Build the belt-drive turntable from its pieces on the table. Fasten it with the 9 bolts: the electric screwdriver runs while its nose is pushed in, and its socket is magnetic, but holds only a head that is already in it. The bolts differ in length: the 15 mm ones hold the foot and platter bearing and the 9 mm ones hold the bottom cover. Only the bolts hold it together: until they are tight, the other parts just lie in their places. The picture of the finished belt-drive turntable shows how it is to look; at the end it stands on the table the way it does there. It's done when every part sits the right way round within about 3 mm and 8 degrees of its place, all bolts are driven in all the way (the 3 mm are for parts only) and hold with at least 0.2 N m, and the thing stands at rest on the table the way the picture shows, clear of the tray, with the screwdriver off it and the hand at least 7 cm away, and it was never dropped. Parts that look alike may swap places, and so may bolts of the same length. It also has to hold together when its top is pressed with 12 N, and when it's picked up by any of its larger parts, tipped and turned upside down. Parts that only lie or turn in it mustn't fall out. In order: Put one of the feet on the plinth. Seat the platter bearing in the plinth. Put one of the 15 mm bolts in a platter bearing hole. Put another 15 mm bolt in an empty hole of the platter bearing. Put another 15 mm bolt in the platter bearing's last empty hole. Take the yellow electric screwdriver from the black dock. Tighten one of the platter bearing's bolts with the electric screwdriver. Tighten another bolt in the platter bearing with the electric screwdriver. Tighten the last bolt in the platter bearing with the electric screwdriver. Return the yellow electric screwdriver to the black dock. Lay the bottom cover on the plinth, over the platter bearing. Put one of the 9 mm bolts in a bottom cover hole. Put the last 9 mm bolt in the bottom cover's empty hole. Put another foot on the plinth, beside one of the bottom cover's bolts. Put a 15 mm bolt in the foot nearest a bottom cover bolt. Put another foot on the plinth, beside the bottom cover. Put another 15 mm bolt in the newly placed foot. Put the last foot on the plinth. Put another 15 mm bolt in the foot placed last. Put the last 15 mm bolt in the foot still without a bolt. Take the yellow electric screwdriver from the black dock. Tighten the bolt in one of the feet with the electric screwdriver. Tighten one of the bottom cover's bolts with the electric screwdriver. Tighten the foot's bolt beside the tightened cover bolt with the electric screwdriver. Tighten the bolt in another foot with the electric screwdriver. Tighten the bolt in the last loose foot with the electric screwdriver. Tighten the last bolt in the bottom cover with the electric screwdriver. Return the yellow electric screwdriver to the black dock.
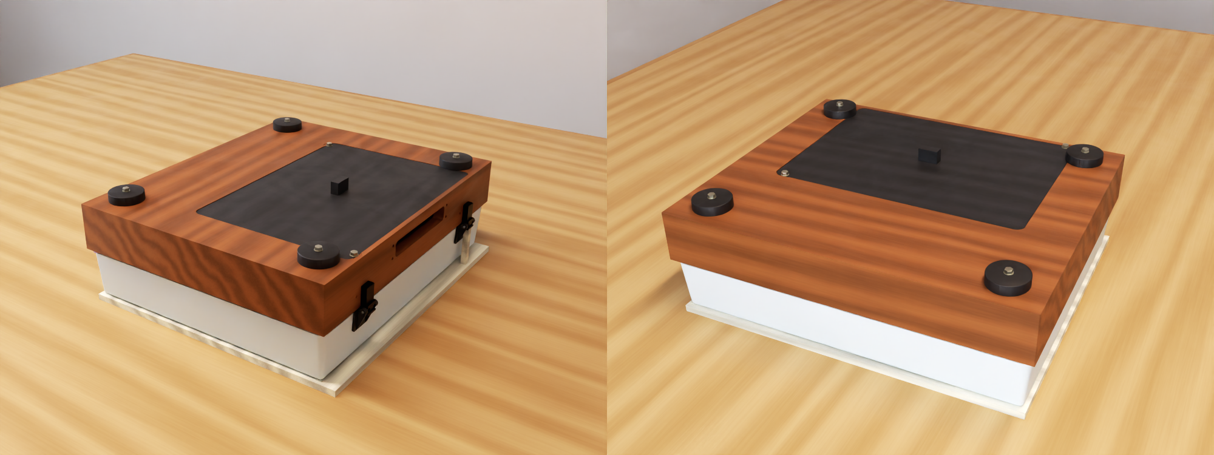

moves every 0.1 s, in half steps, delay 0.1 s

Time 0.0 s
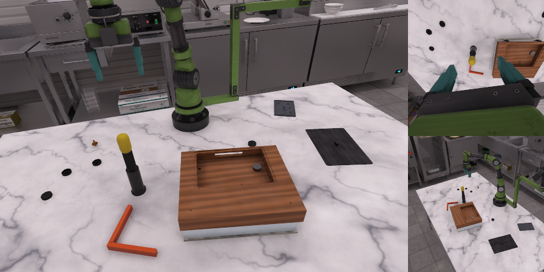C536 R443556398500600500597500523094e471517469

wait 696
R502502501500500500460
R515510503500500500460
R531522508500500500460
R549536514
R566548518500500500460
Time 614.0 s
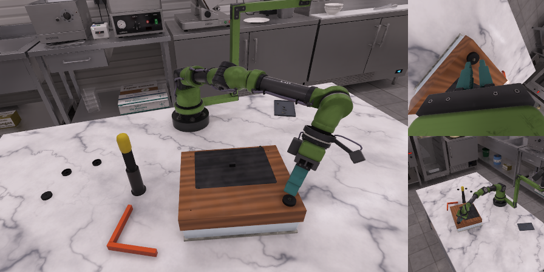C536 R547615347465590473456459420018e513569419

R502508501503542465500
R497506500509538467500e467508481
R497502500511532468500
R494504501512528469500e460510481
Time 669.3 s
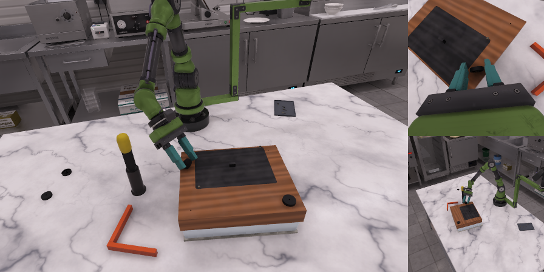C536 R483617379549576458435500424039e470520457

R501504498524502528500
R500504500526500529500
R500502500526500529500
R498502499525502530500
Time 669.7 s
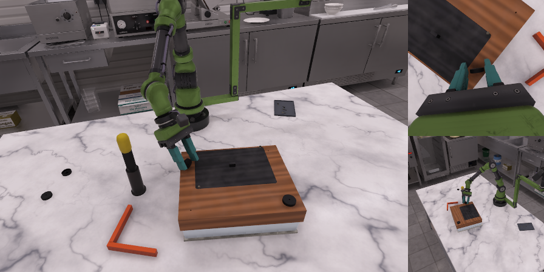C536 R483618378534589471435500424039e475520456

R498504499525502530500
R500504500525500530500
R500504500526500529500
R500502500526500529500
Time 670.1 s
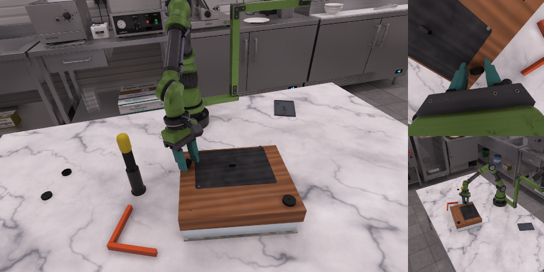C536 R483618378511599490435500424039e481522452

R500504500525500530500
R500506500525500530500
R500506500525500530500
R502504501524500528500
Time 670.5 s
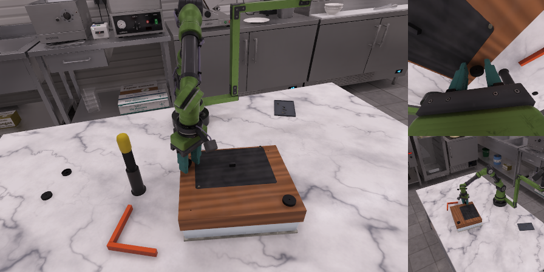C536 R483619378489599509435500424039e488527444

R502502501523500526500
R500502500520500524500
R500504500514500518500
R499502502510500510500
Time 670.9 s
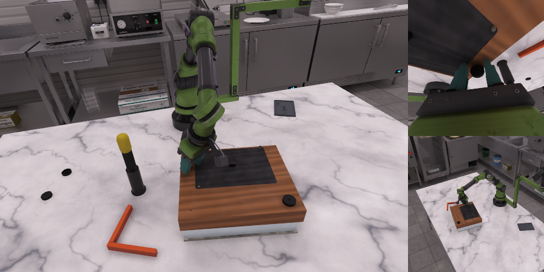C536 R483620378473593523435499424039e496534436

R499502502505500506500
hold
R500500500
hold
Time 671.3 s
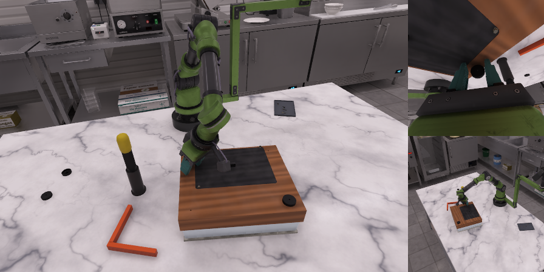C536 R483620378467590527435499424039e498537434

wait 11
R500500500500500500495
hold
hold
hold
R500500500500500500495
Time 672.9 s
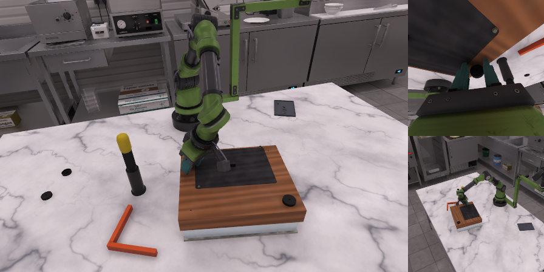C536 R483620378467591527435499424034e498537434

hold
R500500500500500500495
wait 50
R500494500498500496500
R503486502493500492500
R512482507488498486500
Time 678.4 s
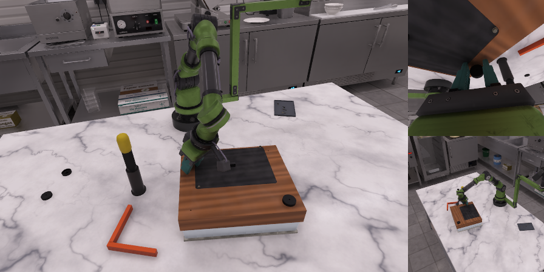C536 R483620378468591527435499424032e497536434

R523482512484494481500
R536484519482492477500
R545486523480490473500
R550488524478488472500
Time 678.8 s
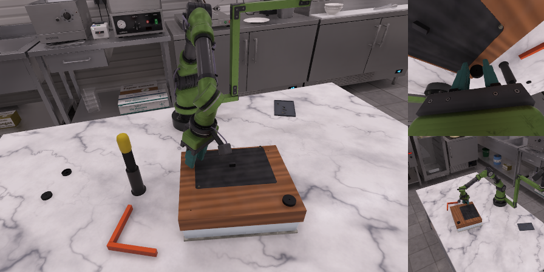C536 R488616381480597516437499422032e494529443

R552492523480488470500
R555494520481488471500
R554494517481488471500
R555494516482488470500
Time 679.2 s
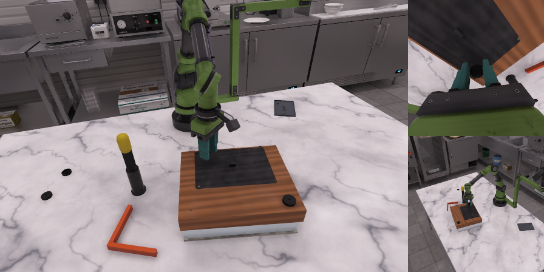C536 R499614386500600500444499417032e488522454

R557496514484488468500
R557496514482488470500
R558496512482488470500
R556494511485490469500
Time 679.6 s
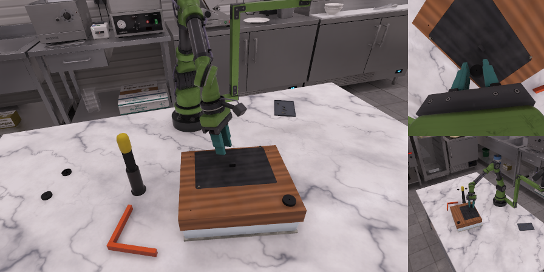C536 R511613389522597488452500412032e485518462

R555494510487490471500
R553496509487490471500
R551496508488490472500
R549496508488490472500
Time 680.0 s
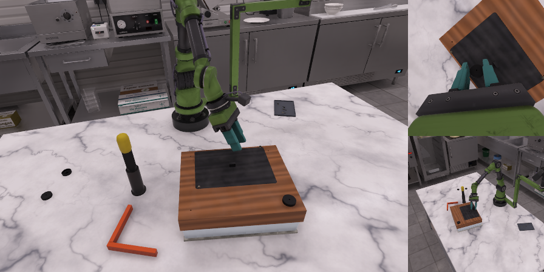C536 R523612391543588480459500409032e483517465

R547498507488490472500
R546500509488490472500
R546500509490490473500
R546500509490490470500
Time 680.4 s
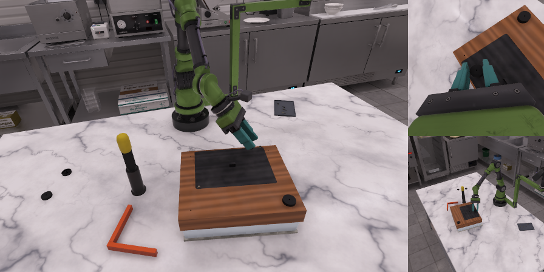C536 R531612392559577477464500407032e482518463

R546500509491490469500
R543504509489494467500
R542510511489496467500
R530516507491498471500
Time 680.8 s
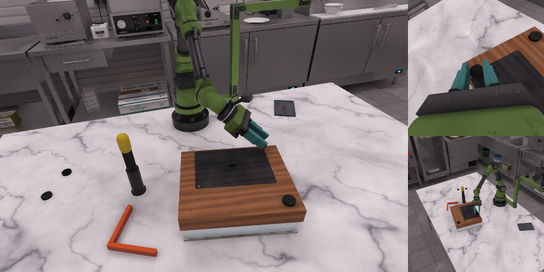C536 R542612395578558477471500404032e482520457

R521520505494500478500
R510520503495500486500
R503520502
hold
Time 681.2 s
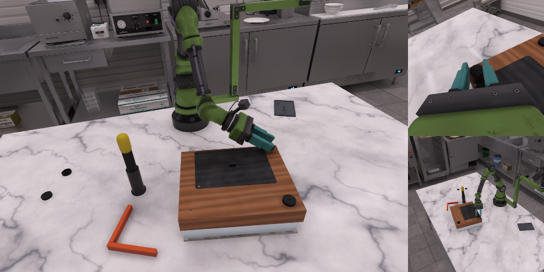C536 R547616396586543474472500404032e483524447

R500504500
hold
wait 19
R498502499
R498506499501500498500
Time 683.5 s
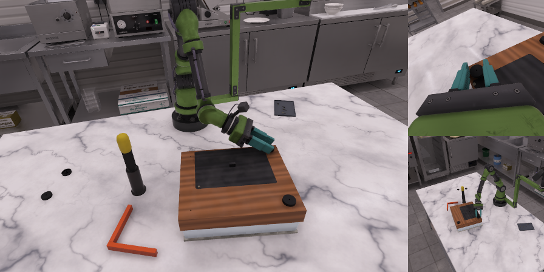C536 R547618396587543474472499404032e483525446

R498506499
R498506499501500498500
hold
hold
